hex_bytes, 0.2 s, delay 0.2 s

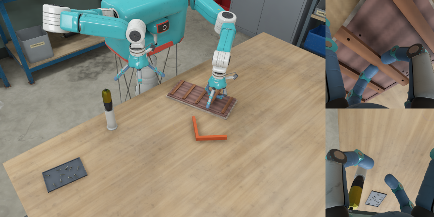R -95 683 916, 0 100 1, 12 1 -99, 26, tips 0 -20 111, 96 0 109, 0 20 112, -96 0 108. L 253 871 1024, 0 100 -1, 86 -1 -51, 11, tips 0 12 111, 88 0 116, 0 -12 111, -88 0 115. Base. Camera 903, 0 68 73, 100 0 0

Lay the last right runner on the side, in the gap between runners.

800800800800800800CA18008008008008008008008008008008008007EE8038427FD7F7801FFF800800800800800800800800800800800800800800800
